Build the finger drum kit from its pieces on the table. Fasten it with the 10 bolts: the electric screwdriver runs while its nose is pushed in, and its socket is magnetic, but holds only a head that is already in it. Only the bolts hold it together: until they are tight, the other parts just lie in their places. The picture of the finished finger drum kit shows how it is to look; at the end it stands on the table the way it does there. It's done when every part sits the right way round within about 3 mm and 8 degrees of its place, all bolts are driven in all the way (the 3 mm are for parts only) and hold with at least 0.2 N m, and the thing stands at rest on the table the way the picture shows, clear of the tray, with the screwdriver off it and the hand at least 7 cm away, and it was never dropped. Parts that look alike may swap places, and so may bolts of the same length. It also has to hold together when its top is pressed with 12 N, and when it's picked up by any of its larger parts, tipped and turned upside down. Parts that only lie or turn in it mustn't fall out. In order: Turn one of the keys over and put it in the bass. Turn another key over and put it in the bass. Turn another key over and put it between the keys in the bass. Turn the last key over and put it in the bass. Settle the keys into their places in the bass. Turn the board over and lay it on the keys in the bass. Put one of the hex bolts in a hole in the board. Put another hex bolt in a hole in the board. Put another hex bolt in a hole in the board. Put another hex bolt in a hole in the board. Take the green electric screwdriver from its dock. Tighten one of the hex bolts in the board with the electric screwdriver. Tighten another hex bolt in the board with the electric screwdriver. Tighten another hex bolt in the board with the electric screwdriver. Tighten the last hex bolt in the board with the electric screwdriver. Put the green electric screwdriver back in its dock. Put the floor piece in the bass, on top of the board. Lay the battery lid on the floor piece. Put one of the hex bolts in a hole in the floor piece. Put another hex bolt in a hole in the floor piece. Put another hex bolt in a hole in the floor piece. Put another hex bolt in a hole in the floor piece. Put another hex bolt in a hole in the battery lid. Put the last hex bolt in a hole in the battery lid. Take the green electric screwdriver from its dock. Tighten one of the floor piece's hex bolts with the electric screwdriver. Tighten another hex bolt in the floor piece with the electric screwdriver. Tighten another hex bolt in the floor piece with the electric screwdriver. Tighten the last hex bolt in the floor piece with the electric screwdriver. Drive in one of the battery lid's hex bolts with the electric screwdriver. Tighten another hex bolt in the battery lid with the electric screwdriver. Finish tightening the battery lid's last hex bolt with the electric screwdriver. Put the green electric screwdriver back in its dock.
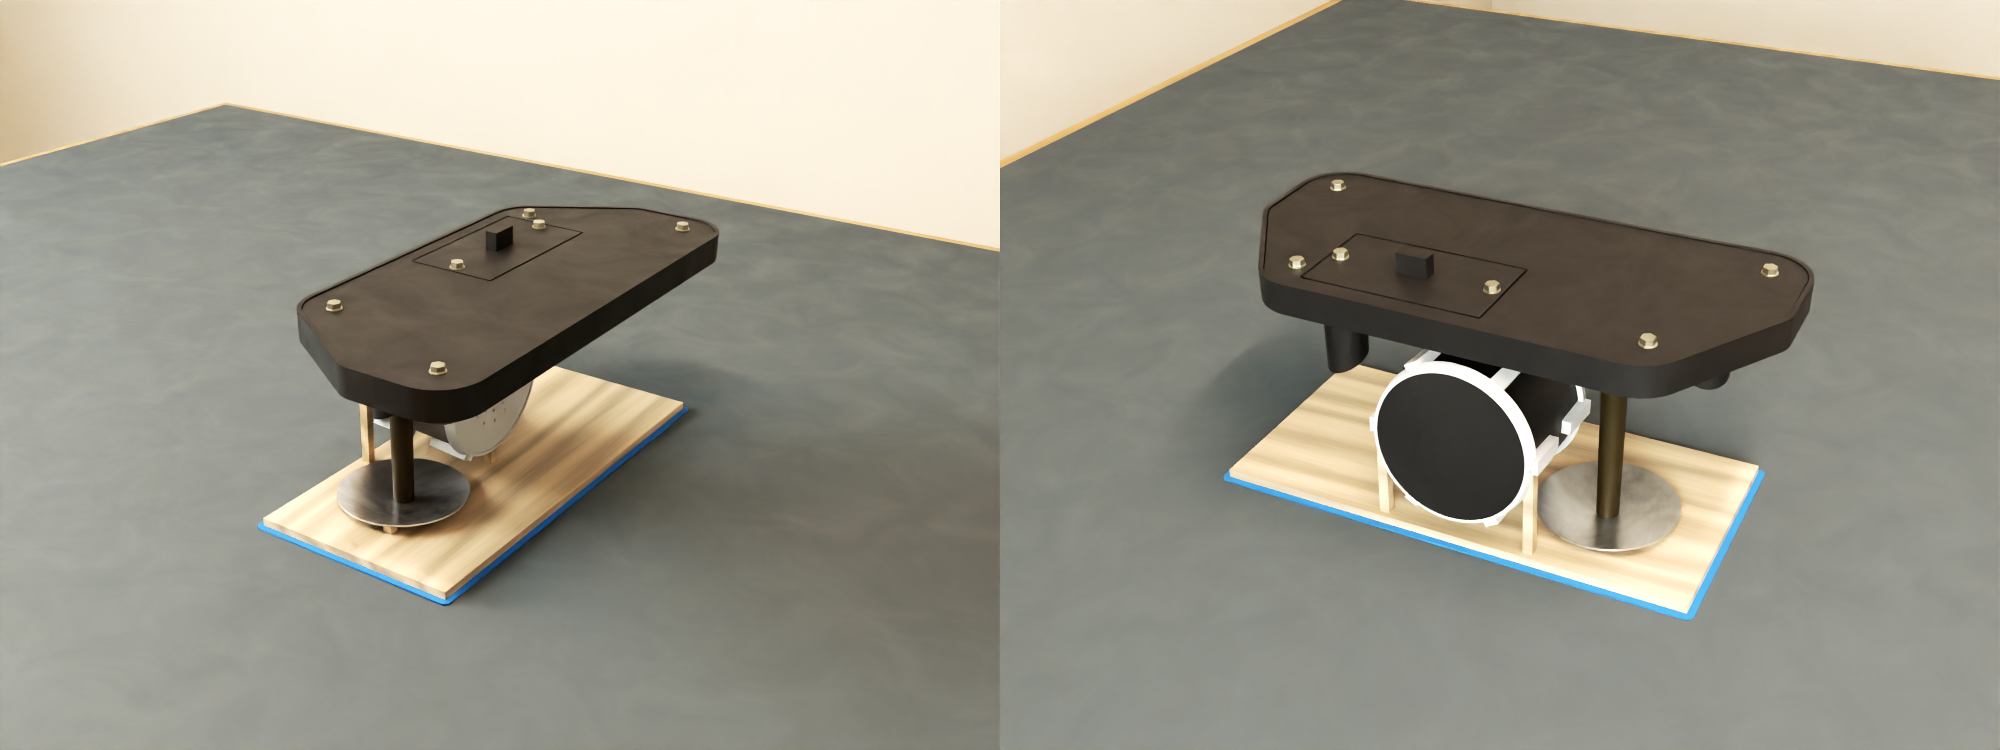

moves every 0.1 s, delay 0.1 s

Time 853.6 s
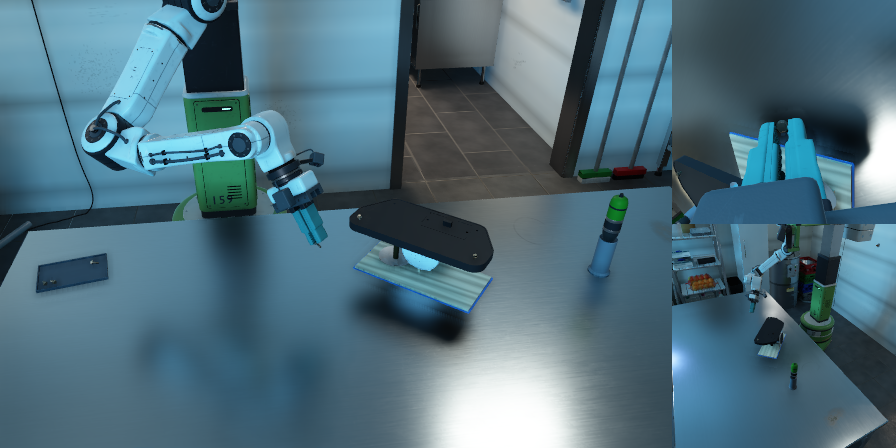C533 R501671493542584466423553535008e398633522

R553491508493482513500
R554491509493482513500e563473472
R554492511494483513500
R553493513494483512500
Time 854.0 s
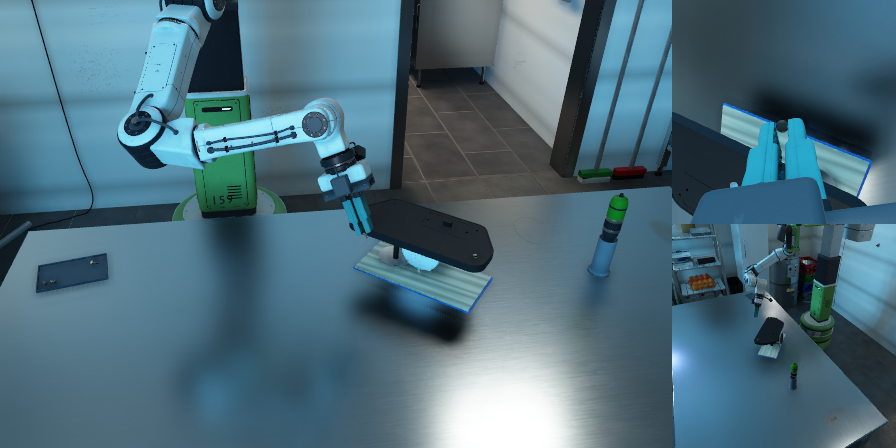C533 R524667496533588467408538508008e425621510

R553494514495483512500
R553496515496483512500e565478500
R553498516496484511500
R552499517496484511500
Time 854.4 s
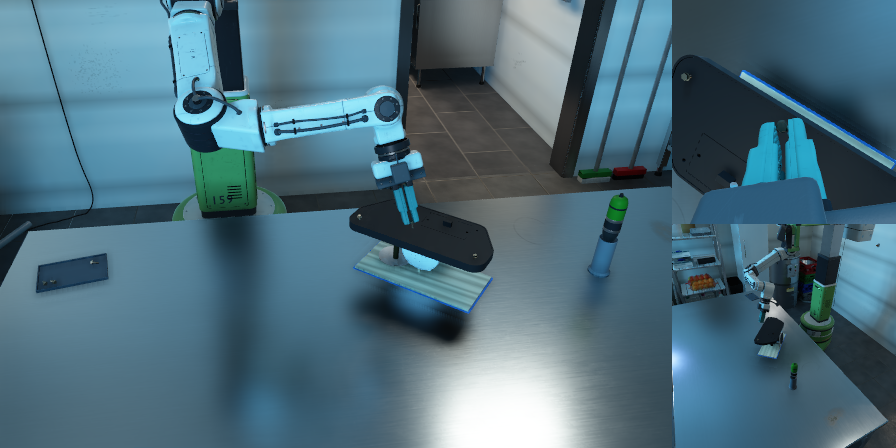C533 R547665502525592469404520483008e453611509

R551499518497485510500
R548500518498486509500
R543502516498488507500e549490526
R535506513499491506500
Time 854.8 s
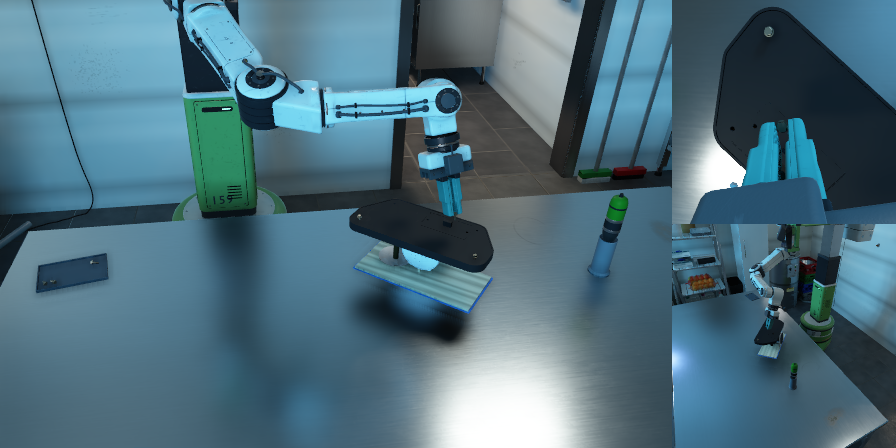C533 R568665510518594469408505462008e478604518

R524510509499494504500
R513512504
R505511501500499500500
hold
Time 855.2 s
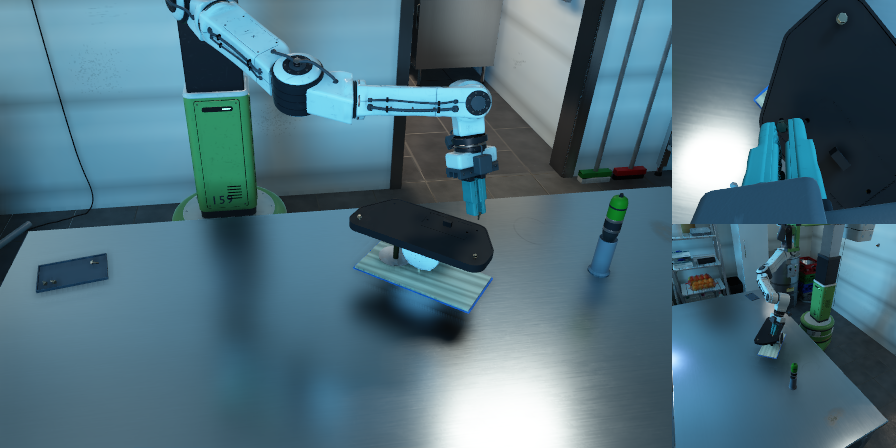C533 R577670513515594470411500455008e486604525

hold
R499500500
hold
hold
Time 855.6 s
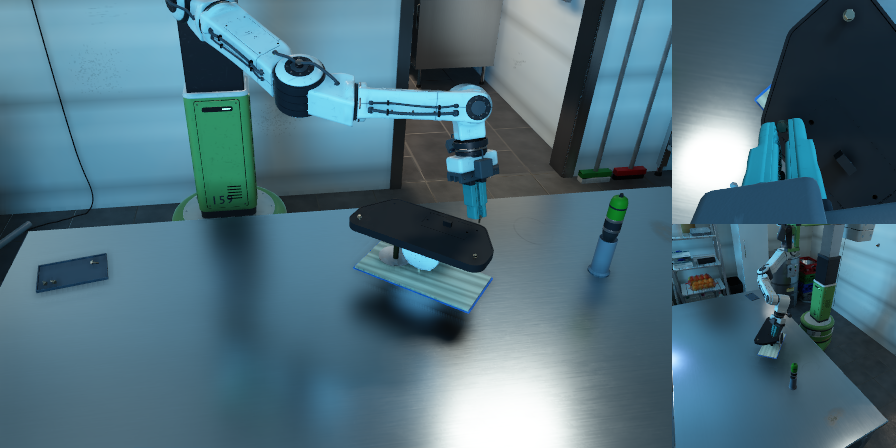C533 R577671513515594470411500455008e486604525

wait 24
R500501501
R500504502
R500507502
R500508501
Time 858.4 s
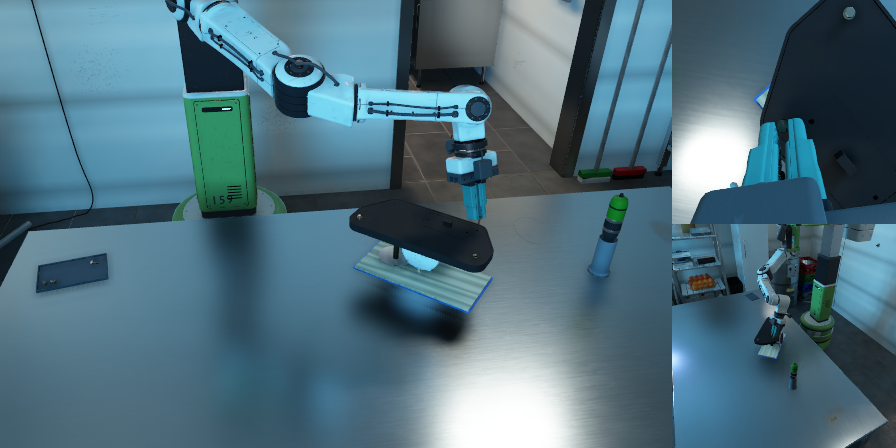C533 R577672514515594470411500455008e486605525

R500507501
R500506501
R500504501
hold
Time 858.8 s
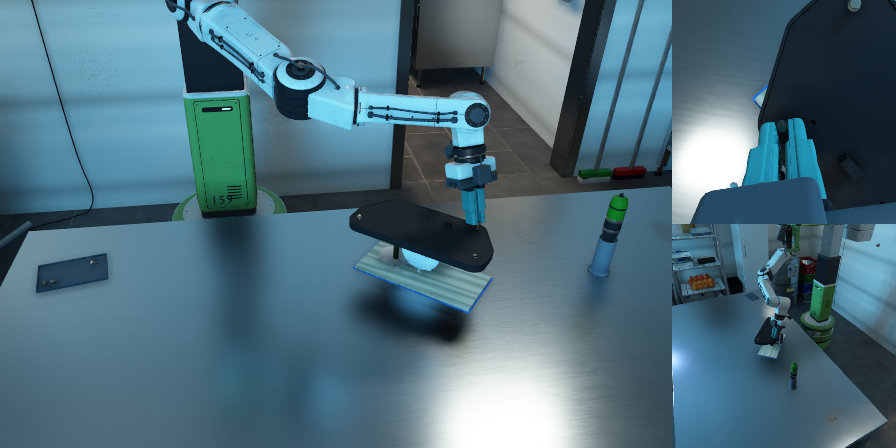C533 R577675514515594470411500455008e486606526

hold
R500500500
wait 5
R500501500
hold
R500502500
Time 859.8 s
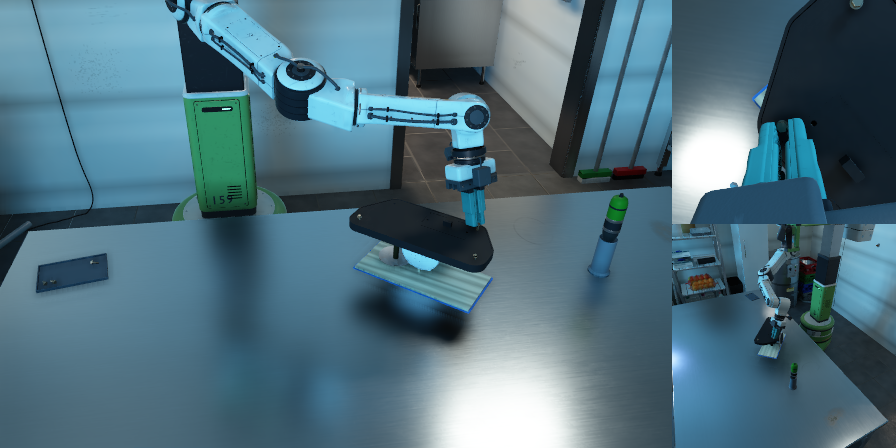C533 R577676514515594470411500455008e486606526

hold
hold
hold
hold
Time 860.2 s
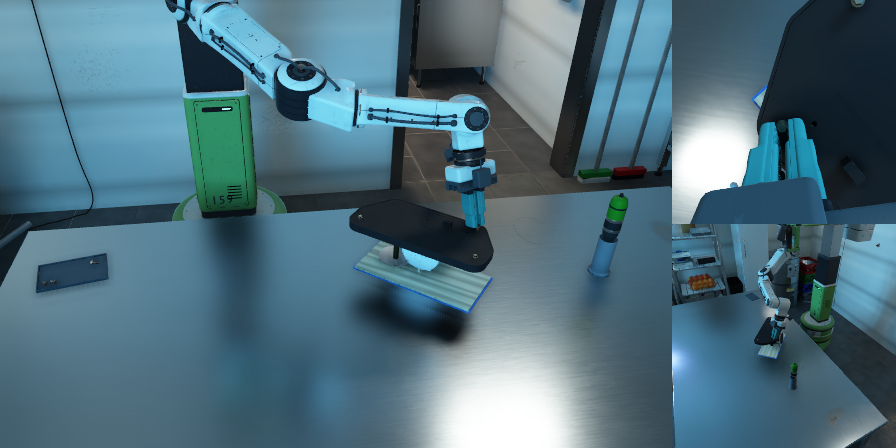C533 R577676514515594470411500455008e486606526

hold
hold
hold
hold
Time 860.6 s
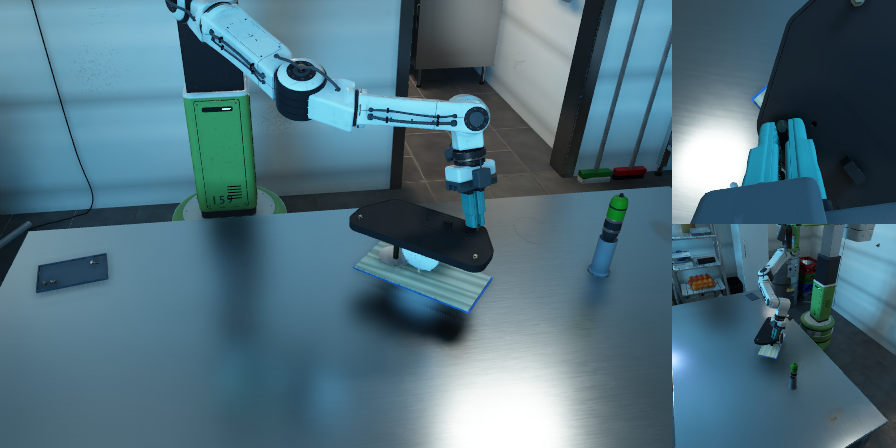C533 R577676514515594470411500455008e486606526

R500501500
R500502500
hold
hold
hold
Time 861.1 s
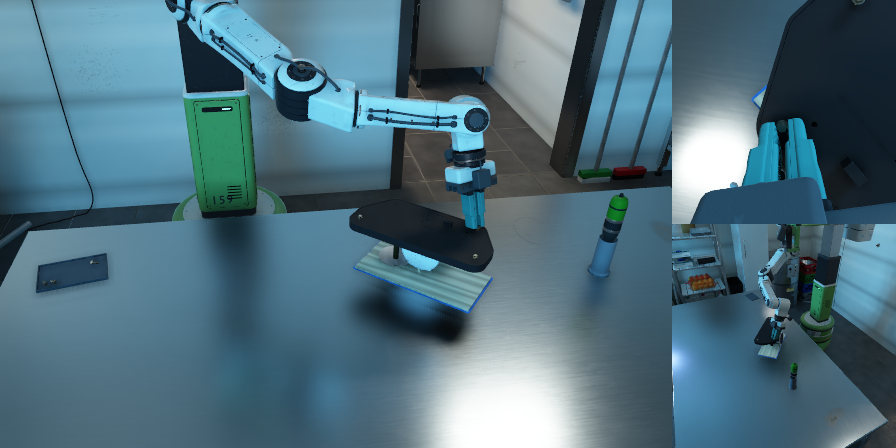C533 R577677514515594470411500455008e486607527

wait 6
R500500501500500500507
hold
hold
hold
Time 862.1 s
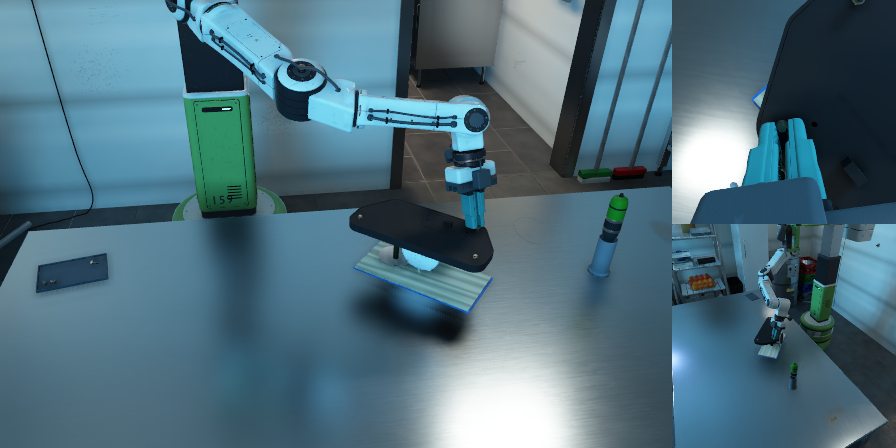C533 R577677514515594470411500455015e486607527

R500500500
hold
hold
hold
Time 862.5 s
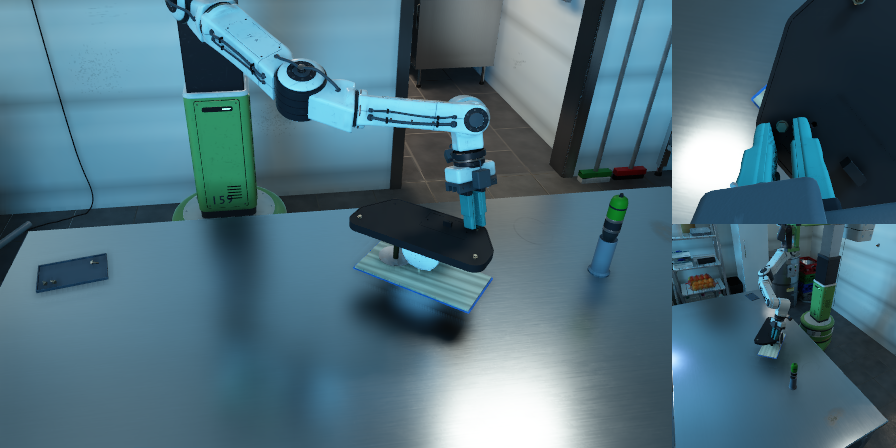C533 R577677514515594470411500455015e486607527

hold
hold
hold
hold
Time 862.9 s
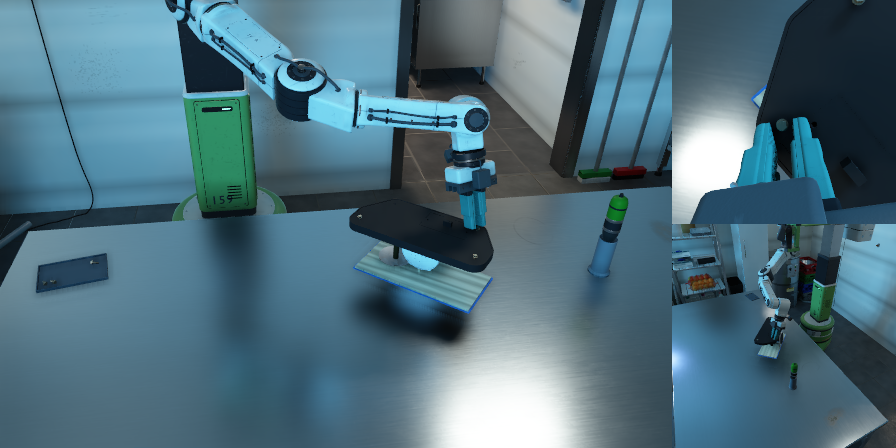C533 R577677514515594470411500455015e486607527

hold
hold
hold
hold
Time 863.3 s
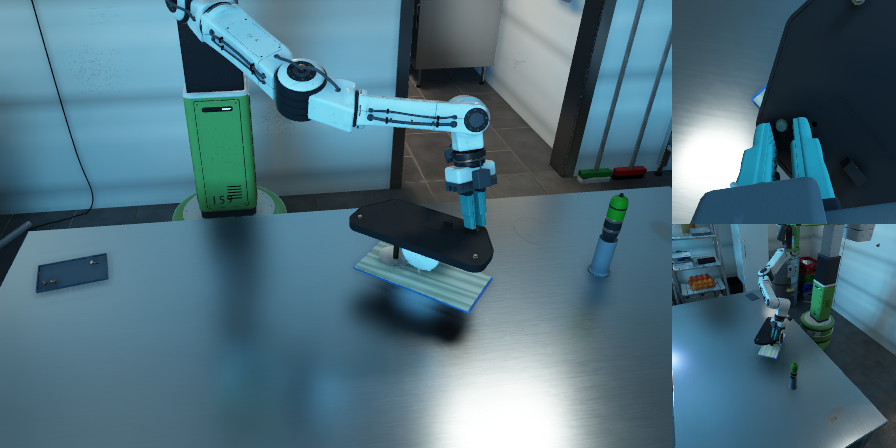C533 R577677514515594470411500455015e486607527

hold
hold
hold
hold
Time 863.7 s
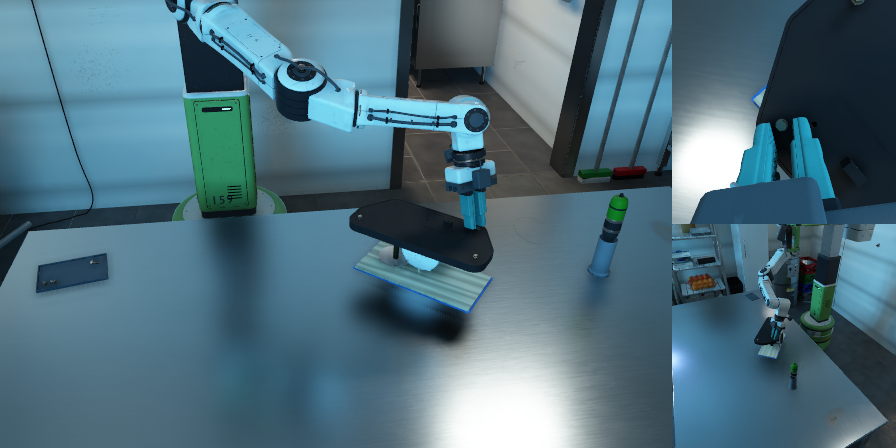C533 R577677514515594470411500455015e486607527

hold
hold
hold
hold
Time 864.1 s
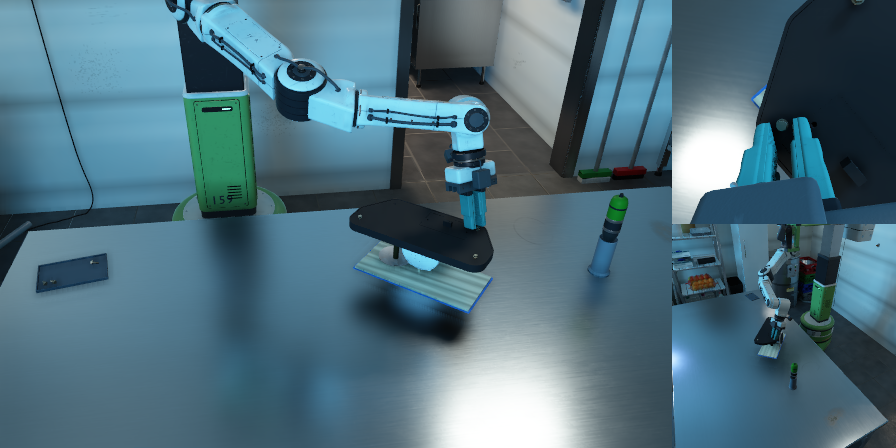C533 R577677514515594470411500455015e486607527

hold
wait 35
R500498500
R499493501
R496487501
